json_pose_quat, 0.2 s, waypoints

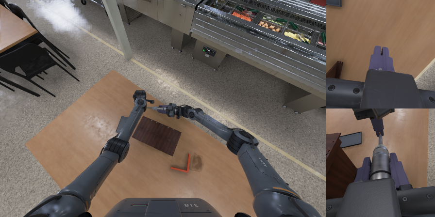R 534 23 146, 25 90 -35, 96 -26 0, 34. L 579 189 96, 5 18 -98, 97 -26 0, 2. Base. Head 0 68. Camera 217 0 938, 38 0 -93, 0 -100 0
{"right": {"position": [0.534, 0.023, 0.146], "rotation": [0.347, -0.653, -0.498, -0.453], "gripper": 0.034}, "left": {"position": [0.579, 0.189, 0.096], "rotation": [0.056, -0.789, -0.607, -0.077], "gripper": 0.002}, "base": [0.000, 0.000, 0.000], "head": [0.001, 1.186]}

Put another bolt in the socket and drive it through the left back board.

{"right": {"position": [0.535, 0.028, 0.147], "rotation": [0.352, -0.648, -0.494, -0.460], "gripper": 0.000}, "left": {"position": [0.578, 0.187, 0.095], "rotation": [0.055, -0.790, -0.606, -0.074], "gripper": 0.000}}
